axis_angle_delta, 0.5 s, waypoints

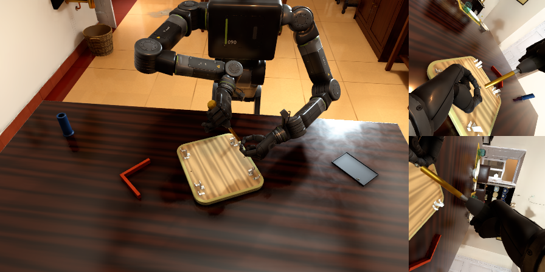R 497 -108 231, 48 -70 -54, 85 52 9, 0, tips 16 52 119, 25 50 126, 5 39 119, -10 38 73, -22 37 70. L 451 11 106, -19 -95 -23, -97 14 21, 0, tips 18 -39 106, 19 -52 108, 7 -45 64, -10 -42 58, -22 -41 52. Base. Camera 1299 -29 943, -73 -8 -68, -10 99 -1

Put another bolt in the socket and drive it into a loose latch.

right position: 0.0 0.0 0.0; rotation: 0.79 0.59 0.15 0.4; thumb: 1.1 1.7 -1.0; index: -0.7 -2.0 -1.0; middle: 0.0 -0.1 -0.1; ring: 0.0 0.2 -0.7; little: 0.0 0.2 -1.1
left position: -0.3 0.1 0.6; thumb: 0.0 -0.3 -0.1; index: 0.1 0.4 -0.2; middle: 0.0 0.0 0.0; ring: 0.0 0.0 0.0; little: 0.0 0.1 0.1
base: 0.0 0.0 0.0
